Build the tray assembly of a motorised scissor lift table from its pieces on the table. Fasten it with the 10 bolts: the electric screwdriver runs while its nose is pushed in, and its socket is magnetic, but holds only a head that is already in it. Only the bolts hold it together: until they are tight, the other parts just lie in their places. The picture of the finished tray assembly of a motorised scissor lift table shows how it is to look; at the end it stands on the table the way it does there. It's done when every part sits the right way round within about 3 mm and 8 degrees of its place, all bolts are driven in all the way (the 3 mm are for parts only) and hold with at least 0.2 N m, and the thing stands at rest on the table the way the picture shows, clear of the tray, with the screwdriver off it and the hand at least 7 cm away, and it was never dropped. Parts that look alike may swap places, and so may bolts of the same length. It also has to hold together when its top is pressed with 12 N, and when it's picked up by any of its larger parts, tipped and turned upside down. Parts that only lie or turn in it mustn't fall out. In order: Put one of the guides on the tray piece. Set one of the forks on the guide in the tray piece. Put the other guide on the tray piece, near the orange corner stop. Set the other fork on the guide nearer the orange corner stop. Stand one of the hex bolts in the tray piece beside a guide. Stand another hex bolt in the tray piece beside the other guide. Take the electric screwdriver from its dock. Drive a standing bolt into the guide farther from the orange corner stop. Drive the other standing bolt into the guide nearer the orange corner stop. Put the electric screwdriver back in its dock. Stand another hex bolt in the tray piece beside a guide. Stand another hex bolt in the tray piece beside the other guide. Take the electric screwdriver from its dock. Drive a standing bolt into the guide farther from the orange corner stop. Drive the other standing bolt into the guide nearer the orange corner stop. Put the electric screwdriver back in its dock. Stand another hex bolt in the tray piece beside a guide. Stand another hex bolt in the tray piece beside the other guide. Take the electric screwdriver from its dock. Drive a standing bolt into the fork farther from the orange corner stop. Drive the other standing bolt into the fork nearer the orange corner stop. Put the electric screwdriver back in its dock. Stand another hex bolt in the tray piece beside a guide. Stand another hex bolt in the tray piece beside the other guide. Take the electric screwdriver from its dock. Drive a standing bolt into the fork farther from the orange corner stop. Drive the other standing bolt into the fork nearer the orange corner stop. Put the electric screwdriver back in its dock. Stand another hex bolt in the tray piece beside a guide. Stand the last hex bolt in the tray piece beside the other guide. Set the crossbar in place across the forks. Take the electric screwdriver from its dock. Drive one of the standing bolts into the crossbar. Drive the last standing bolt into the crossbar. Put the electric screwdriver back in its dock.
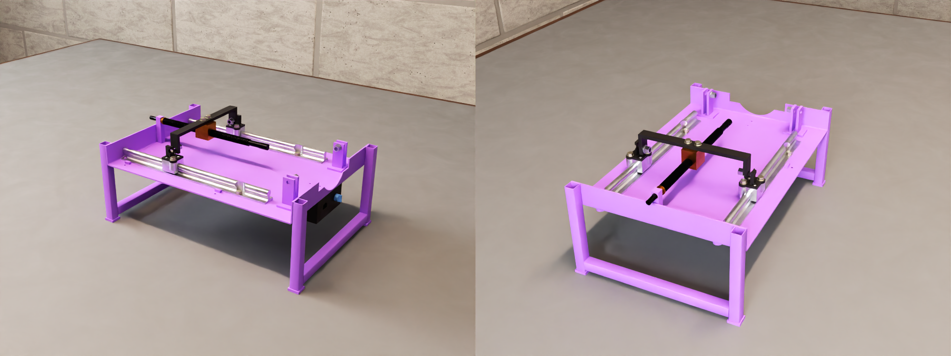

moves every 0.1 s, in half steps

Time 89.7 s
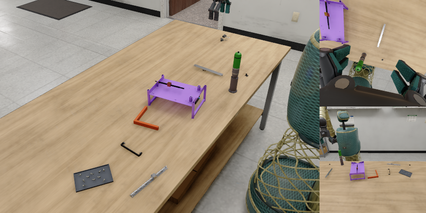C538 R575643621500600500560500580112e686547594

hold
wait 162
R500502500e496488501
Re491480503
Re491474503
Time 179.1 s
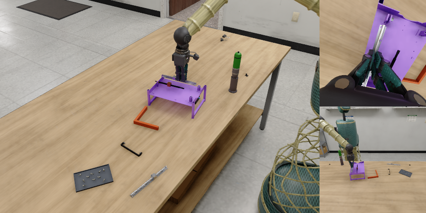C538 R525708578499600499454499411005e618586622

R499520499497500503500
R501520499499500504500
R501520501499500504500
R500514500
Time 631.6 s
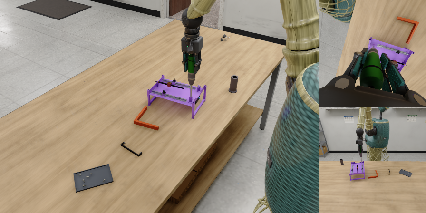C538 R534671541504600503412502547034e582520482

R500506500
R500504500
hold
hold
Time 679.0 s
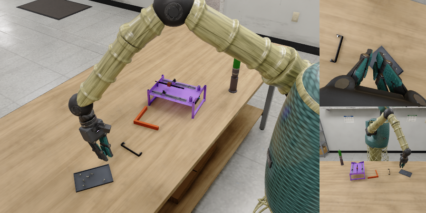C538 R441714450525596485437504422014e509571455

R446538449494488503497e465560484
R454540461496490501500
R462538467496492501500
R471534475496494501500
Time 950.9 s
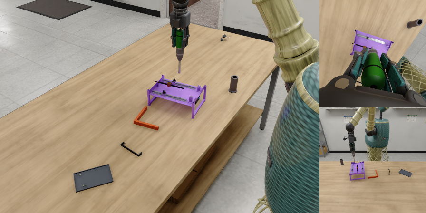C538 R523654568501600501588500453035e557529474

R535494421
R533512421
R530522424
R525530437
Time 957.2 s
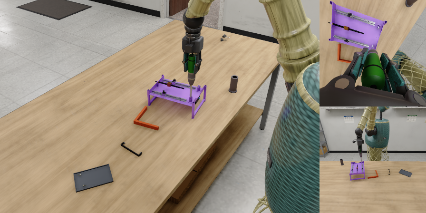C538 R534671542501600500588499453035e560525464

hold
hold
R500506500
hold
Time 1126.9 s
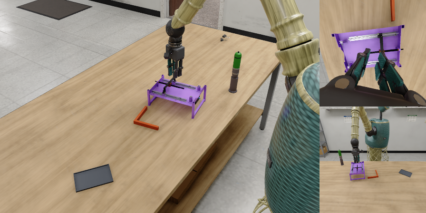C538 R517691565499600500442499582026e575539517

R566466523500564500508
R565466521499566499500
R563468520499568499503
R563470522501566499500e497478459
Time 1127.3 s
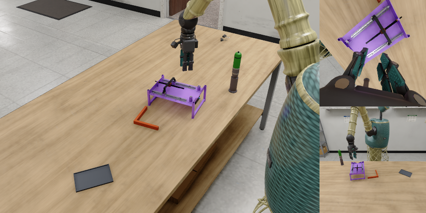C538 R532683570499600500490500599036e579533510

R565470524500566497504
R566468523499566499500
R567468521499568499504
R570472521500566497500
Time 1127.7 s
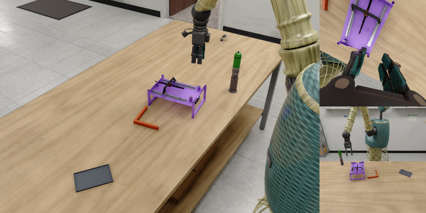C538 R547676575499600500540501592044e579529502

R572472523501566499504
R573474524500566500500
R573476524499566499504e478500480
R573478521500568497500
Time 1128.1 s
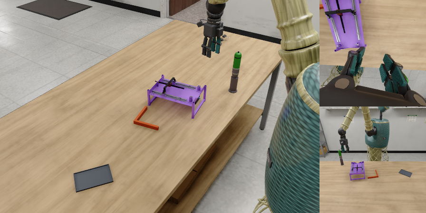C538 R563670580499600500580501559052e577527497

R570478518500566497504
R573478521499566499500
R576480521500566500503
R570482518501564499500
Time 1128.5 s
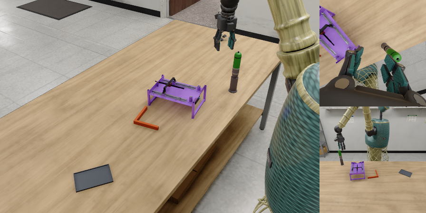C538 R577666584499600500598501518059e573528495

R563484514500560497503
R558492514500554497500
R552504514499546499500e473520518
R542516512500538500500
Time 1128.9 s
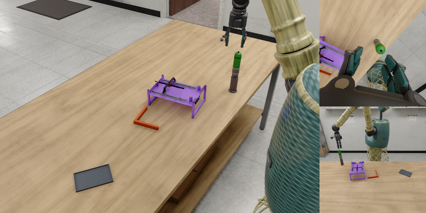C538 R593664588499600500595501470061e568531498

R534526509501530499500
R523532503501520499500
R516538502500512500505
R506546500
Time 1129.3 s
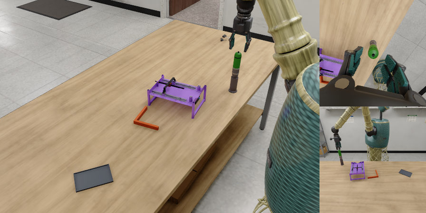C538 R598671589499600500589501454061e567535504

R500550500
R497550497
R497550497501500499497
R500550497
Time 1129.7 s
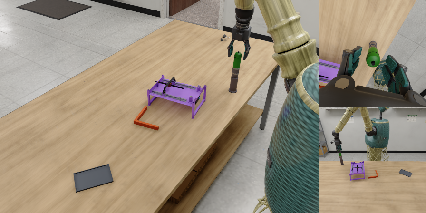C538 R598683590500600501588500453062e568538511

R499548499
R501542501
R501534501e501516527
R500524500
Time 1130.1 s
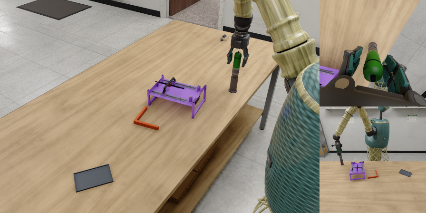C538 R598693590500600501588500453063e569542518

R500516497
R500512497
R501506499
hold
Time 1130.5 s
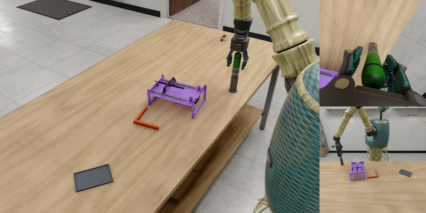C538 R598696590500600501588500453063e570544521

hold
hold
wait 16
R500500500500500500460
R500500500500500500460
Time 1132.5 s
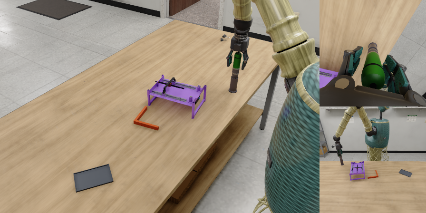C538 R598696590500600501588500453060e570544521

R500498497500500500460
R500498497500500500490
R500498497500500500490
R500498497500500500490
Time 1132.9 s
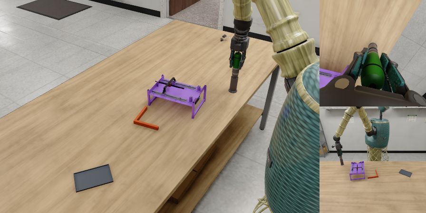C538 R598696590500600501588500453034e570543521

R500498497499500501490
hold
hold
hold
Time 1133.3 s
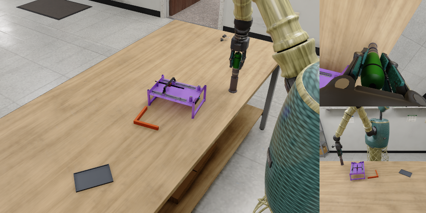C538 R598696590500600501588501453034e571543521

hold
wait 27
R500496497
R500492497
R500484497
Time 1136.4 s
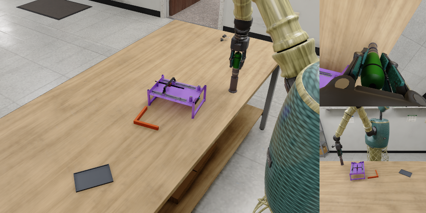C538 R598695590500600501588501453034e571543521

R499474496
R499464499
R499458499
R499454499
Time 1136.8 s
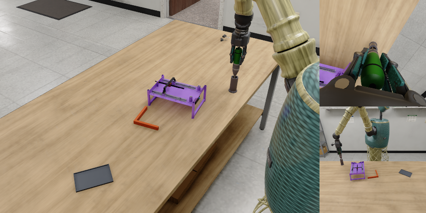C538 R598688590499600500588501453034e569541516

R500446497
R503438497
R503434500
R500434500
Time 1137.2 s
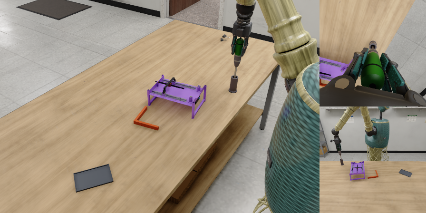C538 R598675590499600500588501453034e568536508

R496438499e482490459
R487438496
R478436488
R466438482
